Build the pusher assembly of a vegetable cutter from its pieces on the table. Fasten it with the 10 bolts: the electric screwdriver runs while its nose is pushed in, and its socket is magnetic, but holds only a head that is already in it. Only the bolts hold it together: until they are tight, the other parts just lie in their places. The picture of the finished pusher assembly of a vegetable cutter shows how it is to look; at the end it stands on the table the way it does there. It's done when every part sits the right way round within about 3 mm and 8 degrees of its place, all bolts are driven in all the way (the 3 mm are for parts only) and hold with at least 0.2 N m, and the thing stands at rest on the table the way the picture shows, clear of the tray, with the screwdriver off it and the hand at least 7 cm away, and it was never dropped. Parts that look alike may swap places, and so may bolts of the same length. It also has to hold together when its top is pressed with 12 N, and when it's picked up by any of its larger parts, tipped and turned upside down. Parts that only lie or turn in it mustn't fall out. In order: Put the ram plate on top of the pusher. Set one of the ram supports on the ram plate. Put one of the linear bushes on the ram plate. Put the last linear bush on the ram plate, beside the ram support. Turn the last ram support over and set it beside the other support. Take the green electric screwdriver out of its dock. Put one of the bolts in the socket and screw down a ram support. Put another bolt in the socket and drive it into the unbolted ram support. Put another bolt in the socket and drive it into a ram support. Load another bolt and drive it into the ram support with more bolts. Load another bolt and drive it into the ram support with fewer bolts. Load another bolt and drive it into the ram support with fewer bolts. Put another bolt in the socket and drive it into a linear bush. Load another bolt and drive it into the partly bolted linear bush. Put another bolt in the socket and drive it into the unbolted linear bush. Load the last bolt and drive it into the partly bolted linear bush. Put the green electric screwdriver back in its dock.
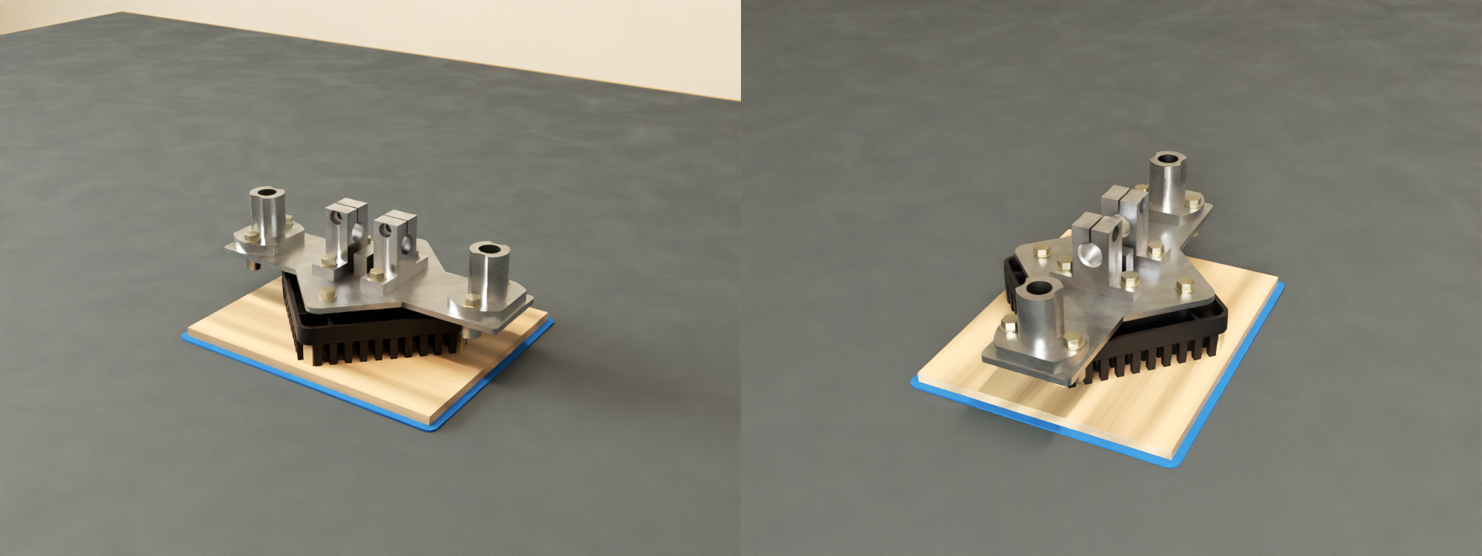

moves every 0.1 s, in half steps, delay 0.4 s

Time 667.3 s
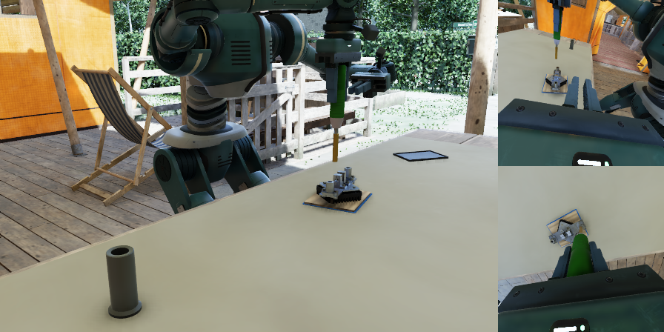C515 R546531499501600500433500426031e473479482 L573534579437518425423500564011e578526690

B484465500
B484464500
B483464500
B484466501
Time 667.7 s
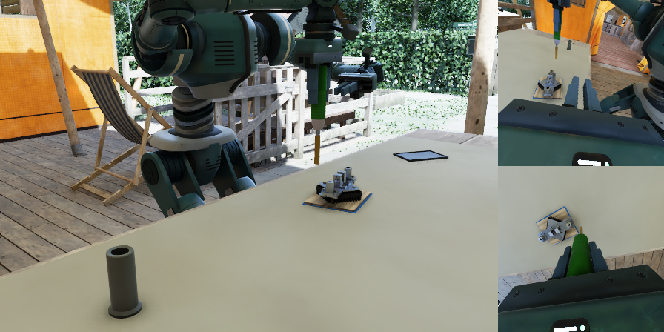C515 R534531494501600500433501425031e463479477 L561534575437518425423500564011e567526686

B485469501
B487473501
B490477500
B493483500
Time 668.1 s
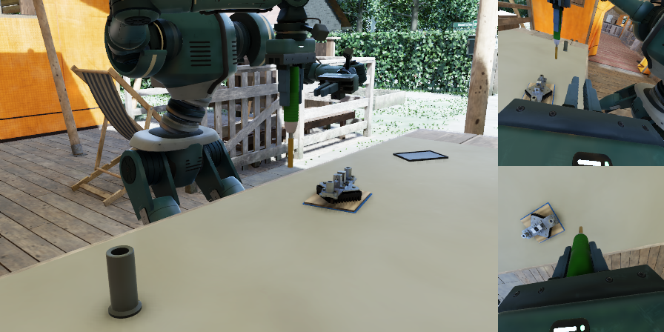C515 R519531488501600500433501425031e447479471 L545534568437518425423500564011e552526679

B495489500
hold
hold
hold
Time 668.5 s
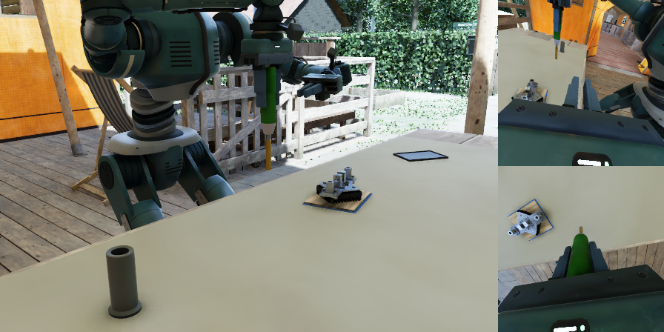C515 R508531483501600500434501425031e435479465 L534534563437518424423500564011e539526674

hold
hold
hold
hold
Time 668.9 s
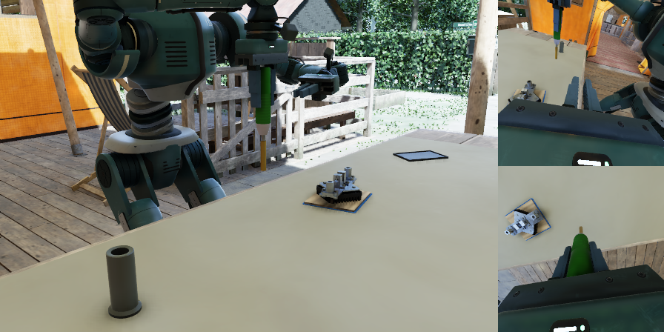C515 R506531482501600500434501425031e433479464 L533534563437518424423500564011e537526673

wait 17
R497496495
R491494487
R480492470
R465490450
R454488432
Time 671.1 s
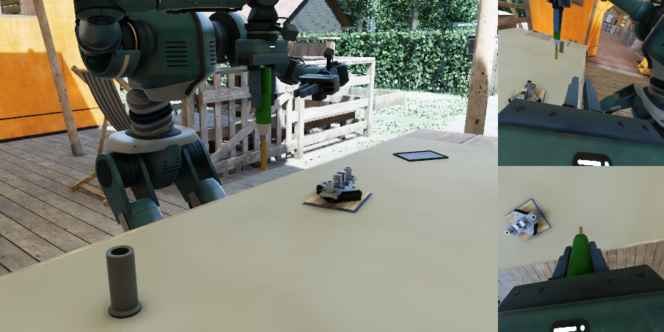C515 R506531482501600500434501425031e433479464 L532534563437518424423500564011e537526673

R448486421
R446488413
R444494412
R442500413
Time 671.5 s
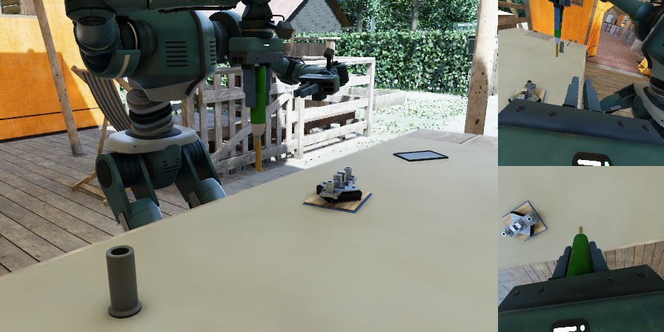C515 R502530476501600500434501425031e428480463 L533534563437518424423500564011e537526673

R442504413
R443504410e459506499
R444502412
R445498414
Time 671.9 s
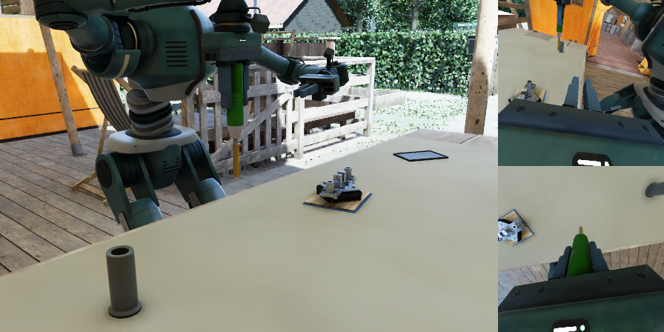C515 R491528458501600500434501425031e415482460 L533534563437518424423500564011e537526673

R445496416
R446496417498502501500
R445494418
R442496417
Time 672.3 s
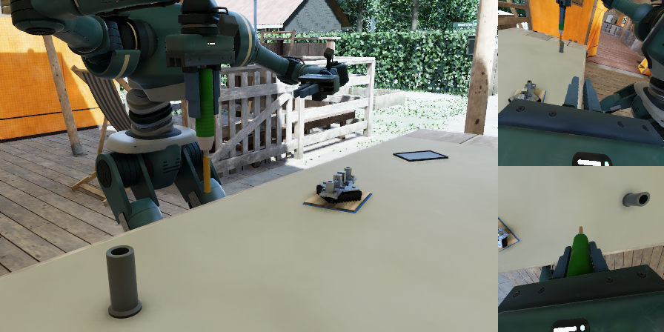C515 R478529439501600501434501425031e406484460 L532534563437518424423500564011e537526673

R443496415
R448498416
R455500426
R465500441
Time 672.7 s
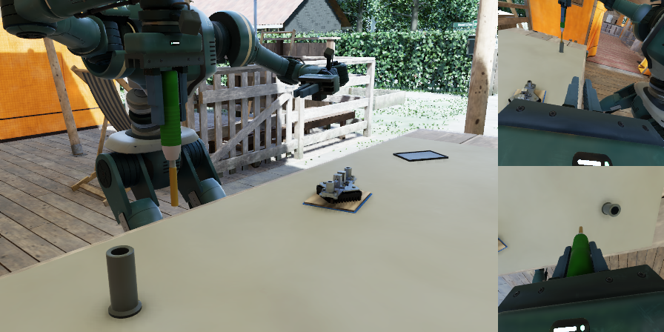C515 R467529421501600500433501426031e403485460 L532534563437518424423500564011e537526673

R477500460
R489500479
R496498493
hold
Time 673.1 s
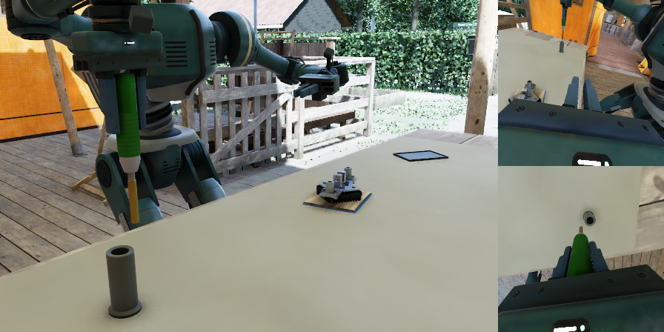C515 R455529404501600500433501426031e406486459 L532534563437518424423500564011e537526673

hold
hold
hold
hold
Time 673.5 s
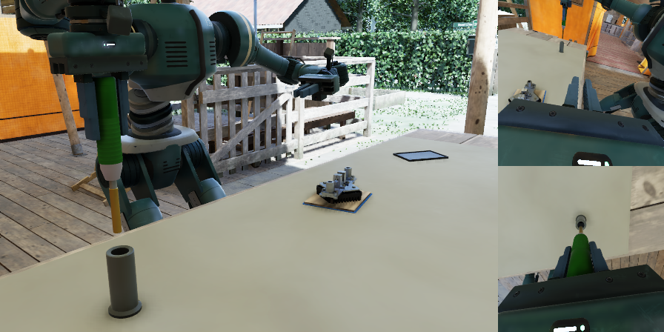C515 R452529398501600500433500426031e409486459 L532534563437518424423500564011e537526673

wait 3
R501504502
R503512501
R502526499
R501536497
R500548496
R501558497
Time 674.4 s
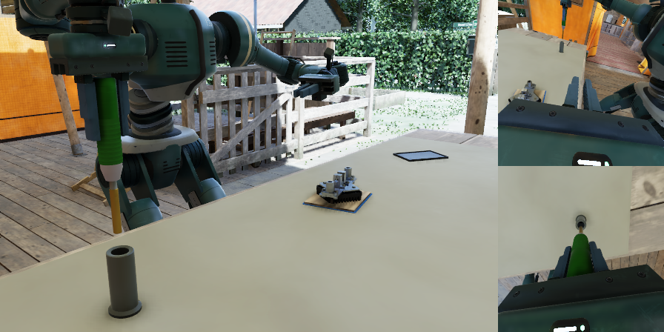C515 R452530398501600500433500426031e409486459 L532534563437518424423500564011e537526673

R501564502e493518499
R500564504
R501558502
R501552497
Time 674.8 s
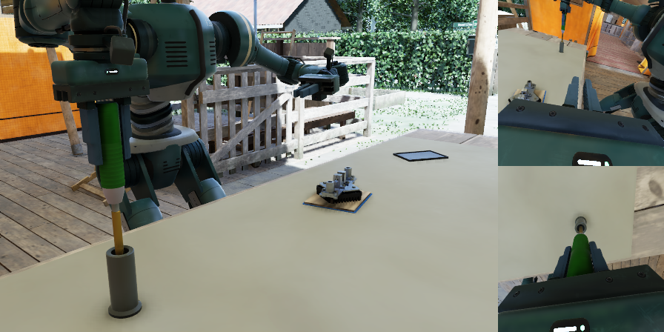C515 R452539398501600500433500426031e409490459 L532534563437518424423500564011e537526673

R501540497
R500526500
R501514502
R501506502
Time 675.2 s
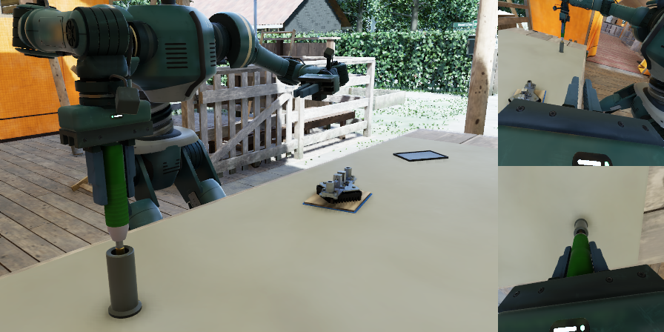C515 R453553398501600500433500426031e407494458 L532534563437518424423500564011e537527673

hold
R500502500
hold
hold
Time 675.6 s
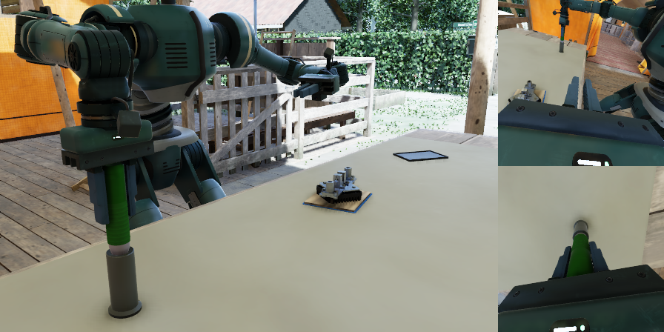C515 R453558398501600500433500426031e408497458 L532534563437518424423500564011e537527673

hold
hold
hold
R502504499500500500523
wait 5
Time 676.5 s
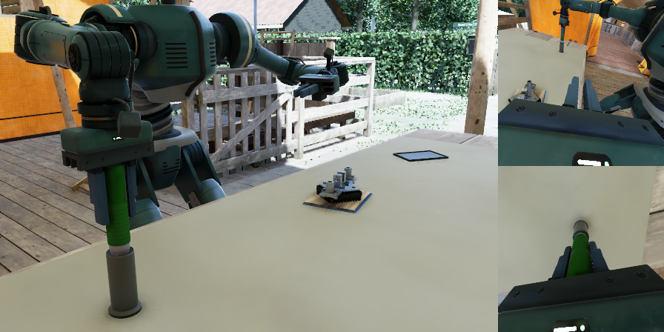C515 R453559398501600500433500426033e408497458 L532534563437518424423500564011e537527673

R498494501
R498486501
R500470500
R501452502
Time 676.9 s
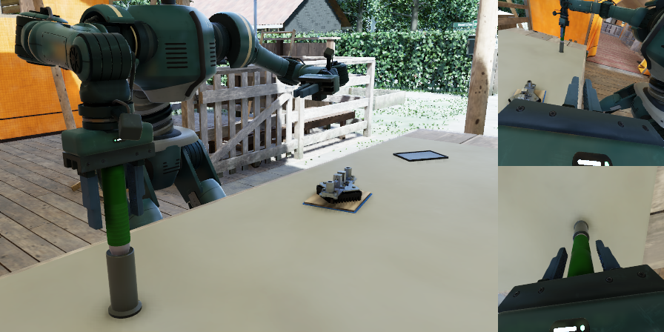C515 R453559398501600500433500426054e408497458 L532534563437518424423500564011e537527673

R501434502
R497422499
R499420498
R500428500
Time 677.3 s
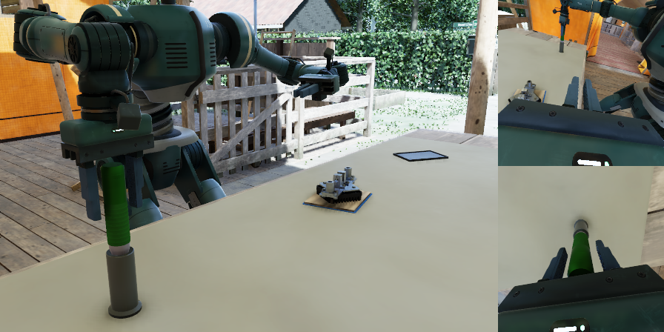C515 R453555398501600500433500426054e408496458 L532534563437518424423500564011e537527673

R501442502
R500460500
R497478499
R497492499
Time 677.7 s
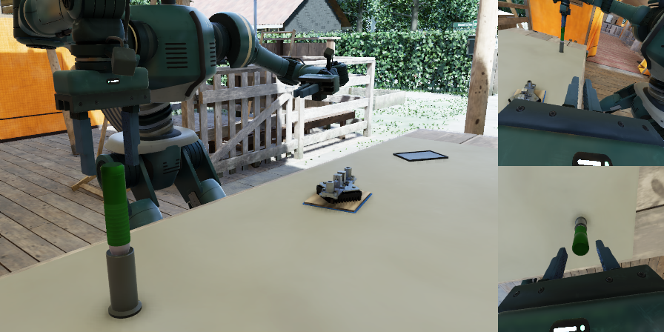C515 R453539398501600500433500426054e408490459 L532534563437518424423500564011e537527673

hold
hold
hold
hold
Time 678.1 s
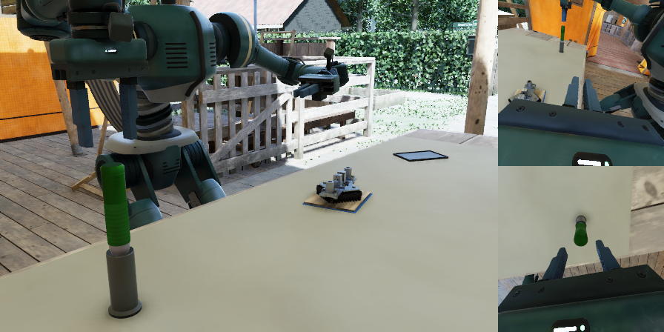C515 R452531398501600500433500426054e410487459 L532534563437518424423500564011e537527673

hold
hold
hold
hold
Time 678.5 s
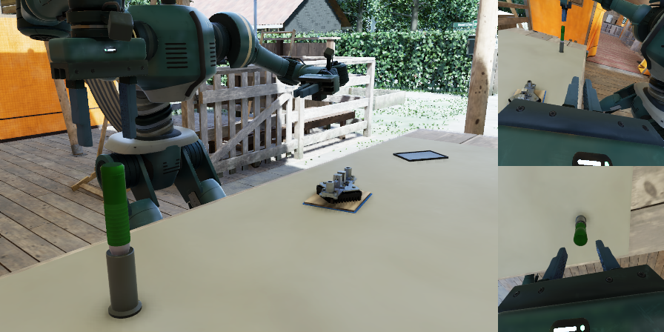C515 R452531398501600500433500426054e410486459 L532534563437518424423500564011e537527673

hold
hold
hold
hold
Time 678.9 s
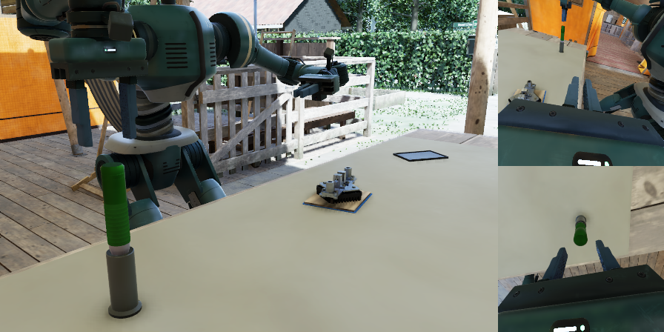C515 R452531398501600500433500426054e410486459 L532534563437518424423500564011e537527673

done
